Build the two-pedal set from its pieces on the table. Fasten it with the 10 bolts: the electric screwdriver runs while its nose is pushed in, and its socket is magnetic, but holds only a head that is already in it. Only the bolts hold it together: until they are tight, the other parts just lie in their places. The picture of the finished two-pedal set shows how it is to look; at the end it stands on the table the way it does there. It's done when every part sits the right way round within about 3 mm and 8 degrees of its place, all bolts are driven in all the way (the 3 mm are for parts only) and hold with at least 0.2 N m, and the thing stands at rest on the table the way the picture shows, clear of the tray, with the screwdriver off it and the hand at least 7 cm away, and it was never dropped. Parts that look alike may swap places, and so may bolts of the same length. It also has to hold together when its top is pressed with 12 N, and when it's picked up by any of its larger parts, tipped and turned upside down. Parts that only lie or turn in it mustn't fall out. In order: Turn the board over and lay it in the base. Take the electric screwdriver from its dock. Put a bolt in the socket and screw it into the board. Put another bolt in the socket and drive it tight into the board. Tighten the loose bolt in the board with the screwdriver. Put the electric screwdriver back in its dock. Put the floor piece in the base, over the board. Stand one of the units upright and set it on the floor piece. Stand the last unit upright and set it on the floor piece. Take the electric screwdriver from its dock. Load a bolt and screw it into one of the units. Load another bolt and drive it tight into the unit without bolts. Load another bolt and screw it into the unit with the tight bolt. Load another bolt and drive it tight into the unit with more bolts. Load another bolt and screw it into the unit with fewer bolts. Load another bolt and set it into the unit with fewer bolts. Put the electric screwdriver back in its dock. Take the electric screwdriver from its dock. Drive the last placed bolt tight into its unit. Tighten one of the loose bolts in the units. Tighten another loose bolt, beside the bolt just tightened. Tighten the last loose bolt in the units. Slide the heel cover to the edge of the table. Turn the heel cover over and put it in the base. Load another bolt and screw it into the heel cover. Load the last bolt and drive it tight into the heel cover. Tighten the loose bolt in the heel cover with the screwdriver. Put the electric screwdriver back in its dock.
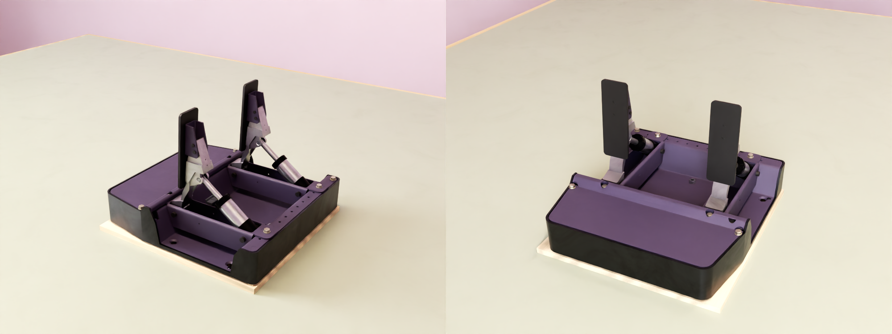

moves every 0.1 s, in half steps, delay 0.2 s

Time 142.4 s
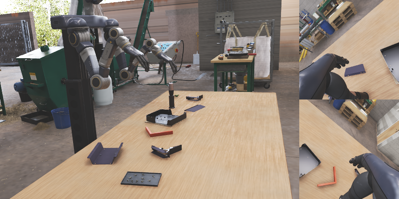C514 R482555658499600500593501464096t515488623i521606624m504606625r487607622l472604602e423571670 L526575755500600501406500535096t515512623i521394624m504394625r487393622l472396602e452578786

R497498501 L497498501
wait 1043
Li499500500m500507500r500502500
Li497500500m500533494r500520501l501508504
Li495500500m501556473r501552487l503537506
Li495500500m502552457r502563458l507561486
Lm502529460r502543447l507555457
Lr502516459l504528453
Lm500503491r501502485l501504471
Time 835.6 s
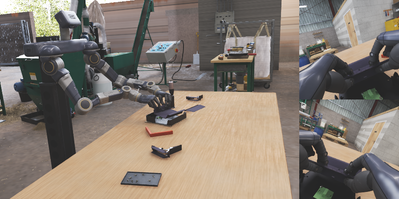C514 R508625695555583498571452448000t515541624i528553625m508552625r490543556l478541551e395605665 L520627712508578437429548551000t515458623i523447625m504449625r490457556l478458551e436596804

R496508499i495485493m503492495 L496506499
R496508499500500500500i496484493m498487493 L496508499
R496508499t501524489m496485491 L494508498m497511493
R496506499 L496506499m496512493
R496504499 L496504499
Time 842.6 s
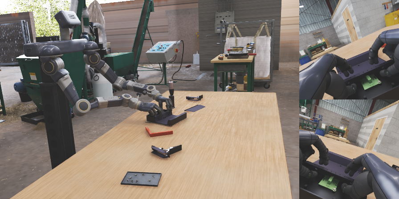C514 R507636696559581505569453446026t515526624i523567626m506567625r490541566l479539560e390609664 L520636715512582444431547554026t515474624i524432625m506433625r490460566l479461559e435598804

R477442481t500498500m500502500l500501499 L503440528t500503500i500497500m500497500
R477432475t500496500i500504500m500504500 L505432534t500504500i500497500m500496500
R477430475t500498500i500502500m500502500 L503430533t500503500m500498500e511462536
R480440478t500496500i500504500m500504500 L503442528t500504500i500497500m500497500
R485458482 L504458520
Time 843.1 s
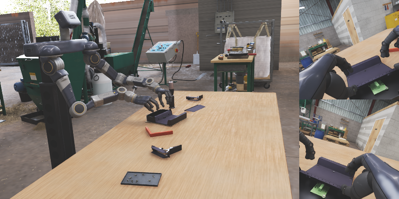C514 R501620691559580505569453446033t515523624i523571626m506571625r490541566l479539559e386610662 L521621723512582444431548554035t515478624i524428625m507428625r490460566l479461559e436590814

R491476489 L503476510
hold
hold
L496498499
hold
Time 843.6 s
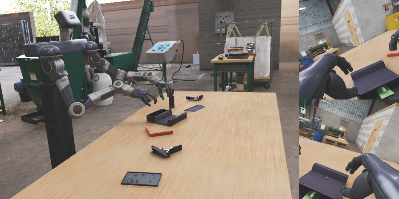C514 R498613688559581505569453446039t515520624i523574626m506574626r490541566l479539559e385611661 L522613727512582444431547554040t515481624i524426625m507426625r490460566l479461559e437587816

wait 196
Ri500501500
Rt500494501i499507501m499492496
Rt500483502i496518501m499478482
Rt500475500i495526499m500470462
Rt500475498i494522498m500480461
Rt500483497i495514497m501492469
Rm501498487
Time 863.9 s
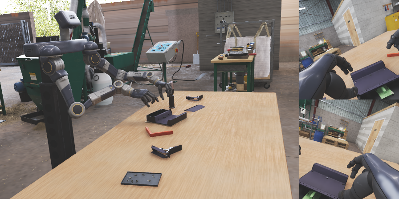C514 R498613688559580505569453446052t515504626i520592627m505552607r490541566l479539559e385611661 L522613727512582444431547554040t515481624i524426625m507426625r490460566l479461559e437587816

Rm501499493
hold
Rm500500497
hold
hold
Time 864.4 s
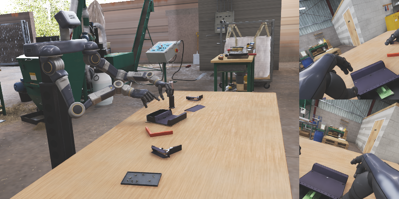C514 R498613688559580505569453446072t515488623i515606624m506543576r490541566l479539559e385611661 L522613727512582444431547554040t515481624i524426625m507426625r490460566l479461559e437587816

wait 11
R494500487501502503500t501505502i500494502 L493496502502500501500
R488502468500506506500 L487490508506498502500
R479506444498508512500t500511501i500486501e491500484 L479484518508496503500
R472508421498512518500t500513500i500488500 L470480526509494503500
R468508409497514520500t500511500i500490500 L464476530511492504500
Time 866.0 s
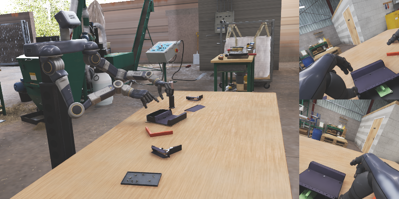C514 R497614684556583504569455444065t515492624i515600625m506543574r490541566l479539559e384611660 L520612728512584446430545555040t515481624i524426625m507426625r490460566l479461559e436585818

R467510406497514520500t500510500i500490500 L462476529511492504500e489448543
R465512405497514522500t500513500i500488500 L460476529513492505500
R463512405497516522500t500513500 L460476531513492506500
R463510405497516522500t500511500i500491500 L459474532513492506500
R466510403497516522500t500503500e502492475 L454474535514492507500
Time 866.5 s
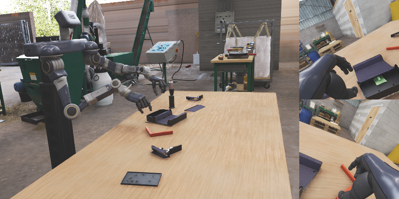C514 R487617656537593494569468435033t515513625i515579626m506543574r490541566l479539559e380611655 L510606738512590457423536553040t515481624i524426625m507426625r490460566l479461559e431571832

R466510403497516522500t500502500 L456474536514492507500
R463510405497516522500t500502500 L461476533513492505500
R463510405497516522500t500501499i500497499 L462478531513492505500e480466521
R466508402497516522500t500507499i500492498m500500499r500500499l500500499 L460478531513492506500
R466510402497514522500t500502500i499500500m500500501r500499500l500499500 L460478531513492506500
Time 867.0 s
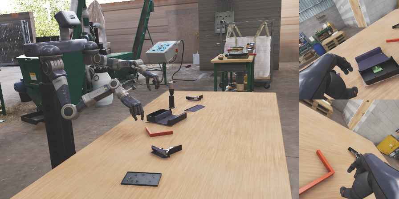C514 R478621632518598488565479427025t515518625i515574626m506543574r490541566l479539559e379610650 L500600747511594469418526551040t515481624i524426625m507426625r490460566l479461559e426564838

R464510401495514521500m500500501 L462476531513492505500
R464512401495516521500i500504501r500500501l500500501e508480465 L461476533513492505500e478460516
R465512399497516522500 L459474534513492506500
R463512398497516522500 L458472536513492506500
R465512399497516522500 L460472535513492506500
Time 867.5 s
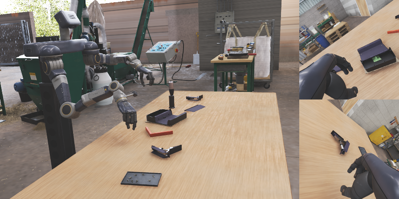C514 R469624605495598483557489419022t515521624i515573626m506543575r490540566l479539559e381605643 L489594756508598481413516546040t515481624i524426625m507426625r490460566l479461559e419554843

R466512402497514522500 L463476534513492506500
R467512406495514520500 L464480532513494506500e476460509
R464512407495514520500 L464480532513494506500
R464510409495514520500 L465478533513492505500
R467510419496514518500 L469480527511492504500
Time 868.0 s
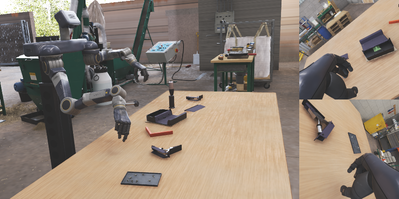C514 R459628578473595483546497411022t515521624i515573626m506543575r490540566l479539560e386597634 L479588766503600493409506541040t515481624i524426625m507426625r490460566l479461559e411544846

R475508436497510514500 L474484521507494505500
R484506461497506508500 L483490513505498504500
R493502485 L490496505
L497498503
hold
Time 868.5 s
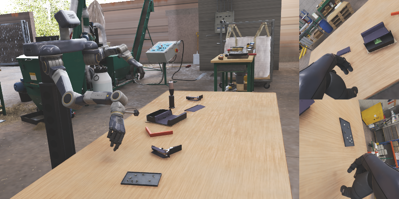C514 R452630560459590484538501407022t515521624i515573626m506543575r490540566l479539560e391587628 L472584772500600501407500537040t515481624i524426625m507426625r490460566l479461559e404538847

hold
R498498499
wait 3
B505500506
B517499517
R502500501499500502500 B530498530
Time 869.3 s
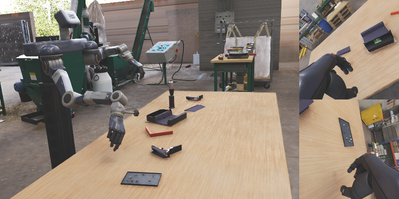C514 R452630560459590484538500407022t515521624i515573626m506543575r490540566l479539560e391587628 L472584772500600501407499537040t515481624i524426625m507426625r490460566l479461559e404537848

B538498537
B537498537
B529498528
B515499515
B509499510
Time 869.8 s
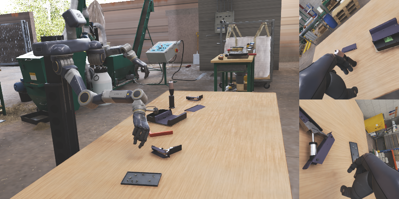C514 R488631566460589479548501412022t515521624i515573626m506543575r490540566l479539560e421587627 L484585779499600501403499526040t515481624i524426625m507426625r490460566l479461559e406538846

R487494502501500498500 B516497519
B529494532
B537493539
B536493537
B526495527
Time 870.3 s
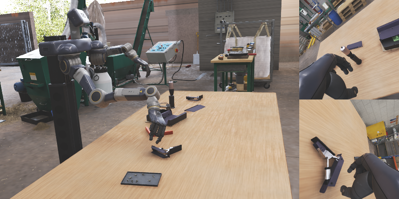C514 R509629573464590475556500417022t515521624i515573626m506543575r490540566l479539560e441587627 L486583784500600500402500517040t515481624i524426625m507426625r490460566l479461559e406537844

B511498513
hold
hold
hold
hold
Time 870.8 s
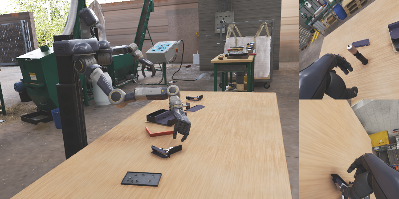C514 R527629578465590473561500421022t515521624i515573626m506543575r490540566l479539560e451588627 L491584788500600501401500511040t515481624i524426625m507426625r490460566l479461559e405538842

hold
hold
hold
hold
hold
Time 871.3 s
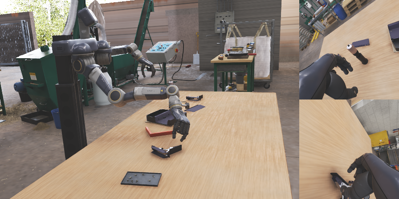C514 R528630578464590473561501421022t515521624i515573626m506543575r490540566l479539560e452587628 L492584788499600501401499511040t515481624i524426625m507426625r490460566l479461559e406538843

hold
hold
hold
hold
hold
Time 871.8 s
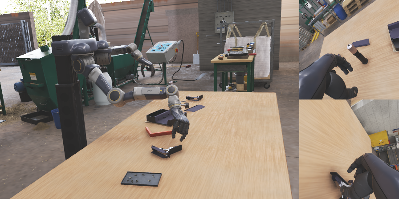C514 R528630578465590473561500421022t515521624i515573626m506543575r490540566l479539560e452587628 L492584788499600501401499511040t515481624i524426625m507426625r490460566l479461559e406537843

hold
hold
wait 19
R496502499
R496512494
R491524490
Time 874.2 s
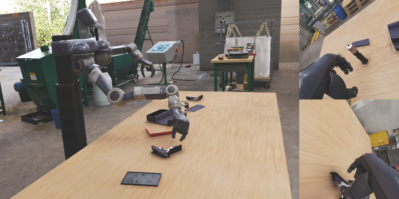C514 R528630578465590473561500421022t515521624i515573626m506543575r490540566l479539560e452587628 L492584788500600501401499511040t515481624i524426625m507426625r490460566l479461559e406537843

R487532487
R485536488
R484534490
R486528491
R490520492
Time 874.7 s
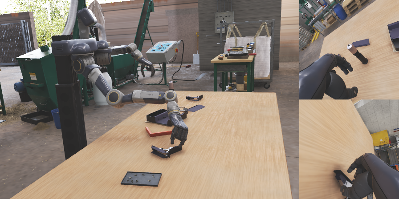C514 R525639575464590473561501421022t515521624i515573626m506543575r490540566l479539560e449590628 L492584788500600501401499511040t515481624i524426625m507426625r490460566l479461559e406537843

R493514495
hold
hold
hold
hold
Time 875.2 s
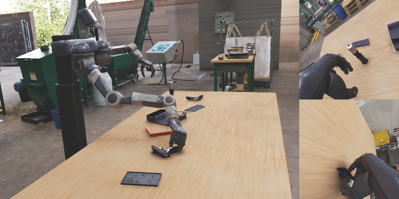C514 R524642574465590473561500421022t515521624i515573626m506543575r490540566l479539560e449591628 L492584788500600501401499511040t515481624i524426625m507426625r490460566l479461559e406537843

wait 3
Rt500505500i500495500
Rt500506500
Ri500494500
Rt500505500i500494500
Rt500504500i500494500
Rt500504500i500494500
Rt499504500i500494500
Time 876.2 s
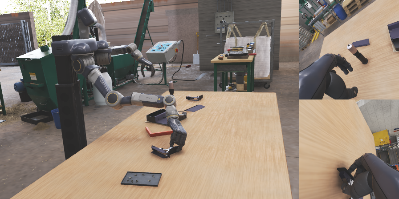C514 R524642574465590473561500421013t515527624i516567626m506543575r490540566l479539560e449591628 L492584788500600501401499511040t515481624i524426625m507426625r490460566l479461559e406537843

Rt499504500i500494500
Rt501510497i502489496m500500498r500500499l500500499
Rt502521492i504478490m500500497r500500497l500500497
Rt504530487i506470485m500500497
Rt503530487i505472486m500500497r500500497l501500497
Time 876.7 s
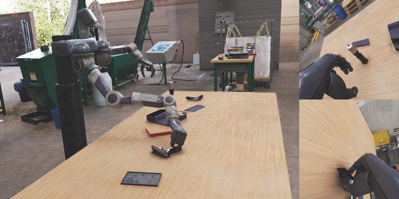C514 R524642574465590473561500421006t515530625i516561626m506543574r490540566l479539559e449591628 L492584788500600501401499511040t515481624i524426625m507426625r490460566l479461559e406537843

Ri506471486m500500497r500500497l501501498
Rm500500497l501501498
Rm500500497r500500497l500500498
Rm500500497r500500497l500500498
Rm500500497l500500498
Rm500500497r500501497l500500498
Rm500500497l500501498
R496496499503500499500m500500497
